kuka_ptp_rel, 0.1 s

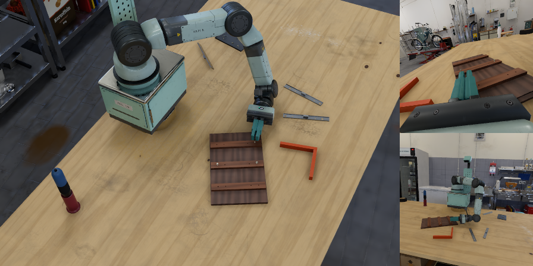R joints -50 86 -16 84 -53 79 -17, 426 50 53, 27 -96 -7, -96 -27 0, 5. Camera 917 -1001 1465, -37 53 -77, 86 51 -6

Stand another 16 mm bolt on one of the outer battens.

PTP_REL {A1 -0.02, A2 0.11, A3 0.04, A4 -0.15, A5 0.04, A6 0.06, A7 -0.01}
GRIP(3.4)
